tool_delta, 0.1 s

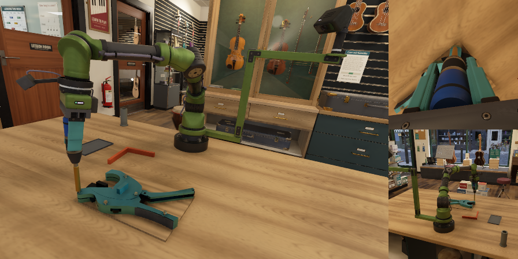R -278 209 450, -10 99 -8, -62 0 78, 37. Camera 388, 3 31 95, 100 -9 0

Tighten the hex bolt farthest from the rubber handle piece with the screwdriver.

R499500504500500500463
